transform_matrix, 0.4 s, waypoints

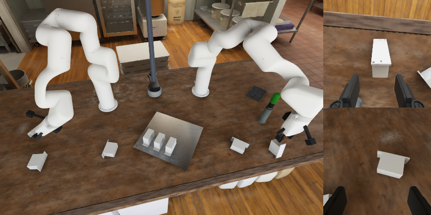R 282 -654 866, -31 -70 -64, -92 40 0, 89. L 610 537 890, 0 1 -100, 8 -100 -1, 55. Camera 989 -171 1624, -68 16 -71, 22 98 0
right matrix: -0.255 -0.917 -0.307 0.282 -0.592 0.399 -0.700 -0.654 0.765 0.003 -0.644 0.866; gripper: 0.089
left matrix: 0.997 0.083 0.002 0.610 0.083 -0.997 0.008 0.537 0.003 -0.007 -1.000 0.890; gripper: 0.055

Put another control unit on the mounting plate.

right matrix: -0.285 -0.796 -0.534 0.245 -0.396 0.605 -0.690 -0.679 0.873 0.015 -0.488 0.855
left matrix: 0.997 0.083 0.002 0.610 0.083 -0.997 0.007 0.538 0.002 -0.007 -1.000 0.890
